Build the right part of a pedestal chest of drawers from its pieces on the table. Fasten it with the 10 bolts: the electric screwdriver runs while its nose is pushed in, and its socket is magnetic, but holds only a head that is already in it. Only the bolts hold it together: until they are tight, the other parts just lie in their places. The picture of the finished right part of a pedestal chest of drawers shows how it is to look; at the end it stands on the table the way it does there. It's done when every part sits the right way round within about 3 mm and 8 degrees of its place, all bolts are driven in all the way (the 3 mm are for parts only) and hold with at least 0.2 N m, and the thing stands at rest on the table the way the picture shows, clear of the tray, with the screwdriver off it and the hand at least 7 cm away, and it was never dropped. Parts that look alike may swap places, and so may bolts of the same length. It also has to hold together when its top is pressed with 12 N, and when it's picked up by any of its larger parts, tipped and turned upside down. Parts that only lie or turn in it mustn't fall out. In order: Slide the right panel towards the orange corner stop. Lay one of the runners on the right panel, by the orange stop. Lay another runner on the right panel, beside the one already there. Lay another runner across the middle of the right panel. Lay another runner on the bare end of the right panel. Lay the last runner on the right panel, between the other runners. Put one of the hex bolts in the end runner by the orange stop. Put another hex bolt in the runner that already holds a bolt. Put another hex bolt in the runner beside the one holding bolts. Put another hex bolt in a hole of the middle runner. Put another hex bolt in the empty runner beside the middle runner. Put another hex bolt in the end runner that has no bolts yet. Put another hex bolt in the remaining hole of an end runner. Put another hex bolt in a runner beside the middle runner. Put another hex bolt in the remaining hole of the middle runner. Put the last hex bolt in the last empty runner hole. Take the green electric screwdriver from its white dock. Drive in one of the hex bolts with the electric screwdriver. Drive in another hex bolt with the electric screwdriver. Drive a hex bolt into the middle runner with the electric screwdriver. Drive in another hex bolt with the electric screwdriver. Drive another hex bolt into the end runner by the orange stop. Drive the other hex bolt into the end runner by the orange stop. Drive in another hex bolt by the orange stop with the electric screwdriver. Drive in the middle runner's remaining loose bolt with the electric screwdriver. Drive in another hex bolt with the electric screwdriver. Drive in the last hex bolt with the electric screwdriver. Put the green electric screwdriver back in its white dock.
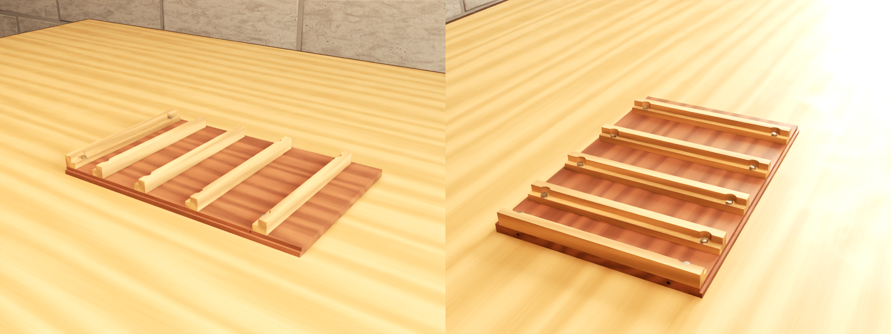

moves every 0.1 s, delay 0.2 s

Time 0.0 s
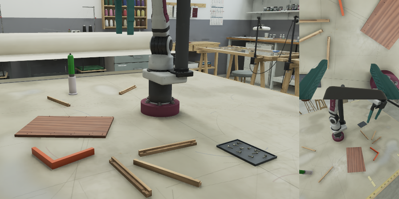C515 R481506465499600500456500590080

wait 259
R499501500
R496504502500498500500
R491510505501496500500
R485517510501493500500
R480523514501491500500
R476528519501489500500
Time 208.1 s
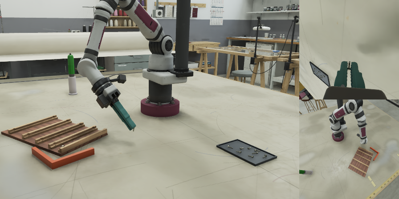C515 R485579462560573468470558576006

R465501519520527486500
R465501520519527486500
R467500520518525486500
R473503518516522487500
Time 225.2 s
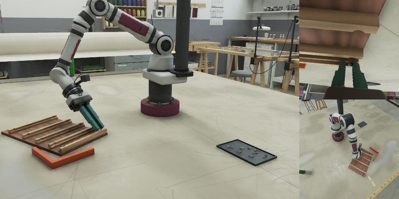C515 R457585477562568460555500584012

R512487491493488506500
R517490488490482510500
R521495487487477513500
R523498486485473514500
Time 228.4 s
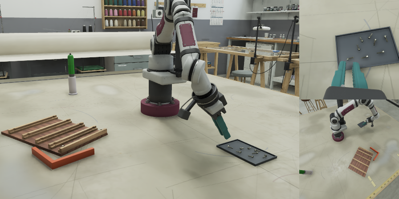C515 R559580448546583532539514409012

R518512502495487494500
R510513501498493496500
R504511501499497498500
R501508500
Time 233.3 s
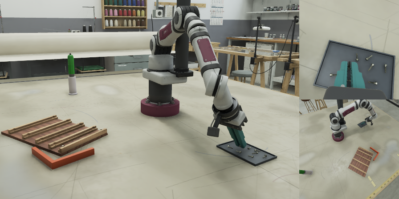C515 R569587449544582538565500424006

R463491497504506512500
R455494497505508515500
R450497498505509518500
R447498500505509519500
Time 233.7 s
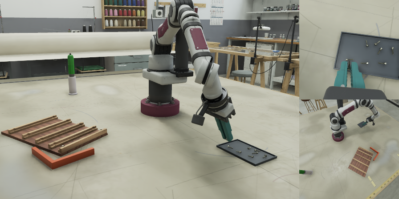C515 R554581448534586538556514418006

R447499504504509519500
R448499507504510520500
R447499509503511520500
R446500510502511521500
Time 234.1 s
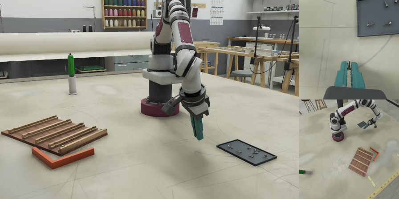C515 R534581448518590539539530413006

R447500511502511522500
R449498512502511522500
R449497514500511522500
R448498518499512523500
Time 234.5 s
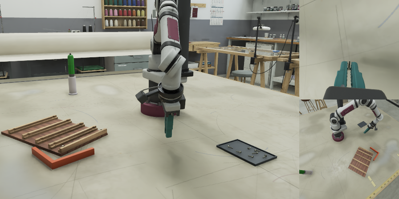C515 R511580453498591540513540409006

R449499520498512523500
R450499521498512524500
R452499522497512524500
R453498524496512524500
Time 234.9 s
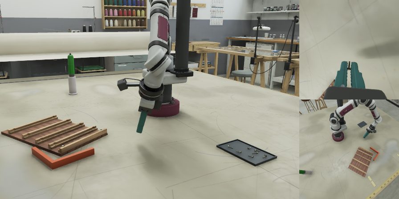C515 R489579460476589540483537409006

R454498526495511524500
R454498527494511524500
R459500525494509522500
R467504522494507518500
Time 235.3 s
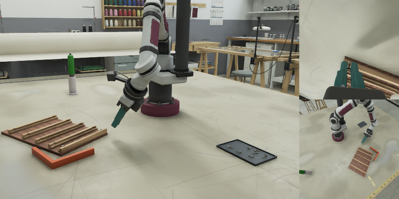C515 R469579471455580540456519412006

R477508517496505513500
R486511510497503507500
R492511505499501504500
R497508502
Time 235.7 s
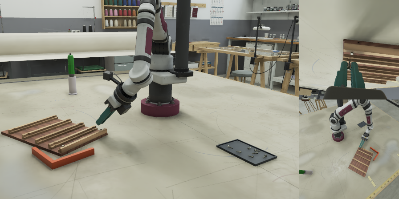C515 R456581479442571539445501416006

R500504500
hold
hold
hold
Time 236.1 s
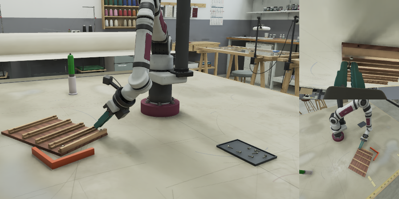C515 R455584480440570539445500416006

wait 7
R499500500
R498500501
R497500502
R495500502
R495501503
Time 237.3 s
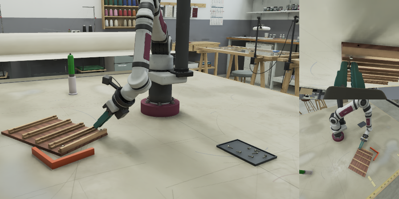C515 R454584480440570539445500417006

R496501503
R496501502
R497501501
R499502501
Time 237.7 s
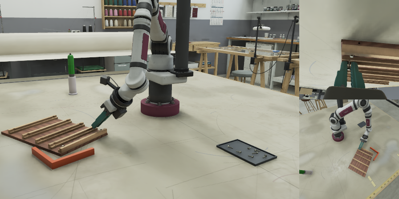C515 R452584481440570539445500417006

R500503500
hold
R500501500
R500502500
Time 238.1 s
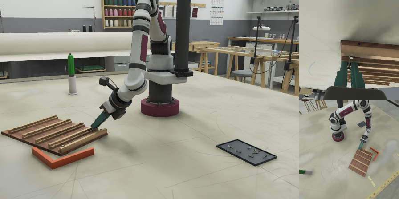C515 R452585482440570539445500417006

R500502500
R500502500
R500502500
hold
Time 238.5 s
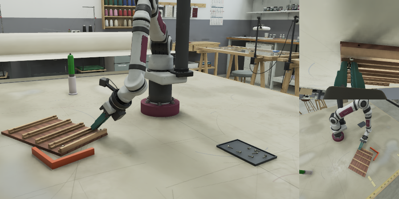C515 R452586482440570539445500417006

R499501500
hold
R500500500
hold
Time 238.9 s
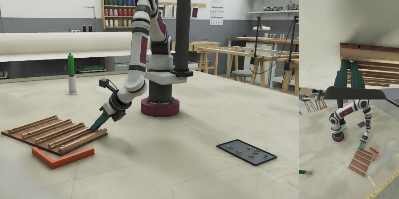C515 R451587482440570539445500417006

hold
hold
hold
hold
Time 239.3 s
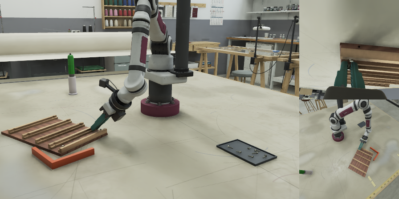C515 R451587482440570539445500416006

hold
hold
hold
hold
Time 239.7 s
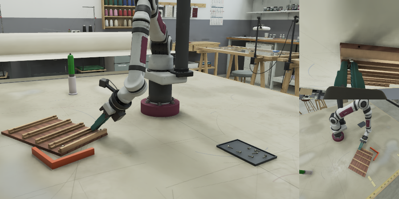C515 R451587482440570539445500417006

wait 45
R500500500500500500514
R500500500500500500506
hold
hold
R500498500
R500495500
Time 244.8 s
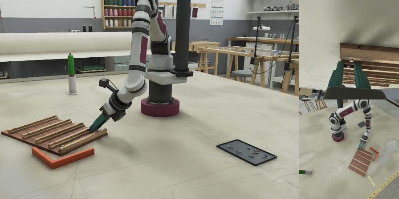C515 R451587482440570539445500417013

R502491500499501500500
R504487498497503501500
R508486494494507503500
R514489489490512505500
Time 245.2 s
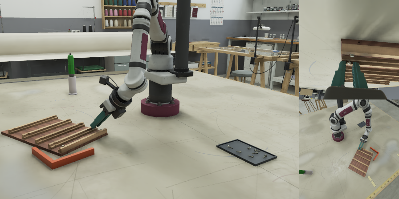C515 R452583481441571539443498418012

R520493483486517506500
R525497479482522508500
R528500477480526509500
R530501478480528510500
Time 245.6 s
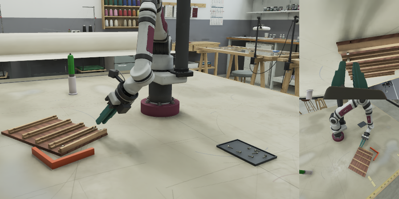C515 R461579475443573538426476437012

R533501479480528510500
R535501481480528509500
R536501482480529509500
R535501482481529509500
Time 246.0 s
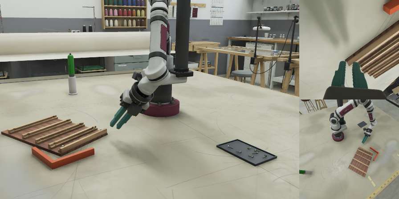C515 R473579466447576538415453476012

R535501482481529509500
R537500483481530509500
R539501484482530508500
R539502484483530508500
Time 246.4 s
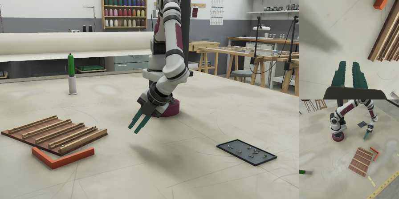C515 R489579459453580537424442528012

R539502484483530508500
R541501484483531508500
R542501485484531508500
R543502487485532508500
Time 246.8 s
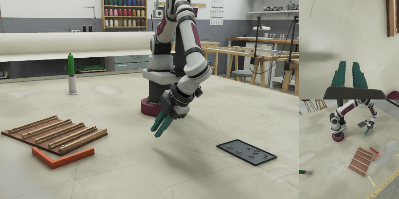C515 R509580451459584536459448575012

R545502488485532508500
R546501488486532508500
R547501489486532508500
R548502490487532508500
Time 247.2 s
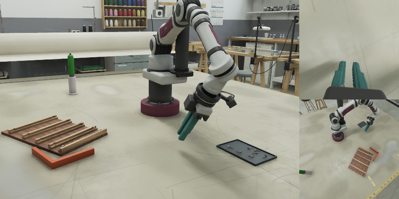C515 R526580446464587535501463593012

R550502492487532508500
R552500495488533508500
R549501498489531507500
R542505501490527505500
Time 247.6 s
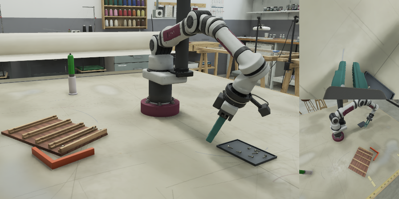C515 R547580443470589534549484586012

R533510502492522504500
R522513501495515503500
R512513500498508501500
R505511500
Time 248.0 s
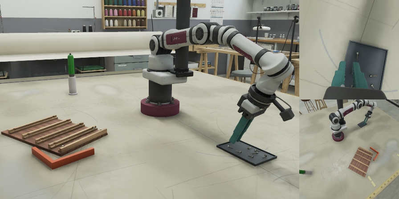C515 R564583444475591533577499563012

R501508500
R500504499
hold
hold
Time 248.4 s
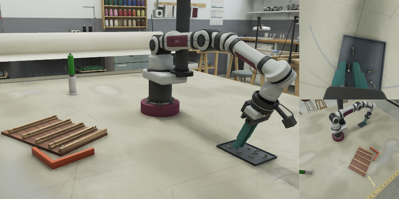C515 R566587444476591533580500560012

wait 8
R501501500
R501503500
R501506500
R501507500
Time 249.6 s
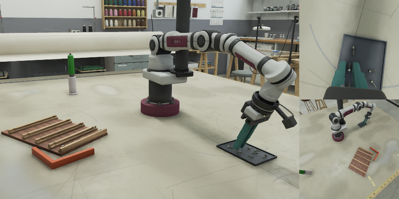C515 R566587443476591533580500560012

R501507500
R500505500
R500502500
hold
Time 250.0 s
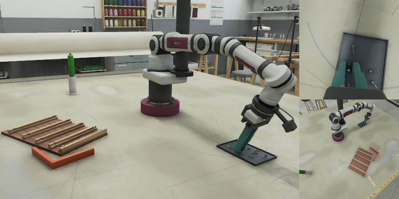C515 R566590444476591533580500560012

R501501500500500500488
hold
hold
R500501500
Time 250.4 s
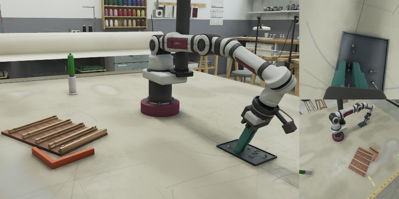C515 R566590443476591533580500560008

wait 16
R500500500
R500497500
R499493500
R495488499500498500500
R490484499501495499500
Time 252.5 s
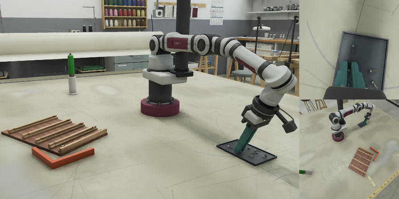C515 R566589443476591533580500560006

R481484500504489498500
R471486501507483498500
R459492500509477496500
R449497499511472495500
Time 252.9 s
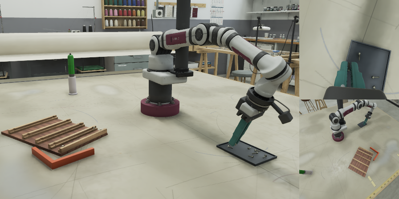C515 R560583443474591533572495569006

R444499501513469494500
R443498505514468494500
R444498509515468494500
R446500511516468494500
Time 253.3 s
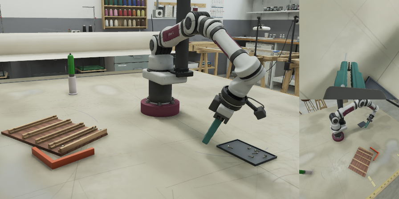C515 R535581443467587536531474592006

R448500512517468493500
R449498514518468493500
R451497516519469493500
R453497517520470492500
